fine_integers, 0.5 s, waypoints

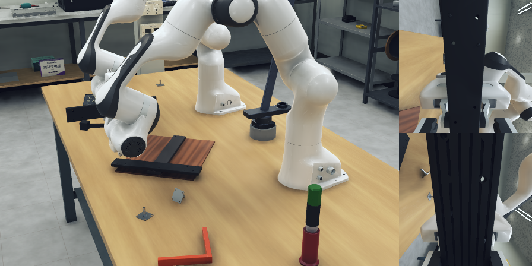R 549 0 198, 0 100 0, 0 0 100, 47. L 590 52 199, 0 -100 0, 0 0 100, 62. Camera 908 1616 789, -34 -86 -39, -93 38 -1
54857,-26,19814,-64,22232,22166,4721,59015,5169,19949,15666,-4,41,6222

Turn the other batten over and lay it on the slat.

54856,-14,19843,-79,22222,22167,3725,58994,1737,19821,15679,9,67,6222
